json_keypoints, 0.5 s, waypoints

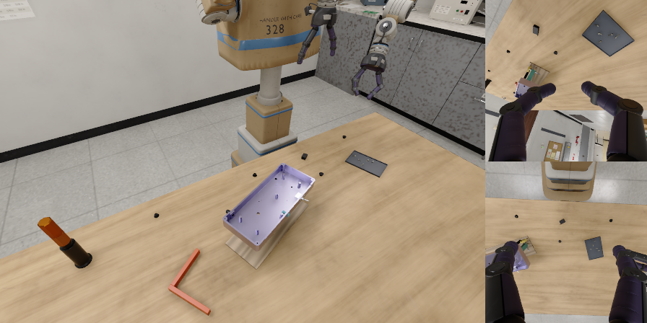R 284 -9 421, 0 0 -100, 0 100 0, 126, tips 0 -74 146, 0 74 147. L 384 168 274, 29 -49 -82, 59 77 -25, 34, tips 0 29 144, 0 -22 144. Base. Camera 911 -650 717, -65 35 -68, 49 87 -2
{"right": {"points": [284.1, -8.2, 540.6, 283.6, -81.8, 420.9, 283.7, 64.3, 420.4], "thumb": [0.0, -74.4, 146.1], "index": [0.0, 73.6, 146.7]}, "left": {"points": [349.1, 226.5, 372.8, 400.0, 188.4, 267.5, 368.0, 147.1, 280.8], "thumb": [0.0, 28.8, 144.3], "index": [0.0, -21.6, 144.1]}, "base": [0.0, 0.0, 0.000]}

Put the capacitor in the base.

{"right": {"points": [284.1, -7.9, 540.6, 283.5, -81.6, 420.9, 283.6, 64.5, 420.2]}, "left": {"points": [322.0, 188.2, 283.4, 363.6, 136.8, 177.3, 372.6, 88.5, 227.4], "thumb": [0.0, 33.2, 145.3], "index": [0.0, -28.7, 145.5]}, "base": [0.0, 0.1, 0.000]}
